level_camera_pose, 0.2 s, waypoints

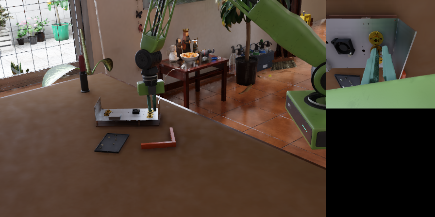R -76 688 1580, 2 100 -8, 98 0 20, 10. Base. Camera 725, -2 39 92, 100 4 0
R481672645502600492598500520010 B500500500

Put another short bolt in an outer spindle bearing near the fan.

R481669645502600493598500520010
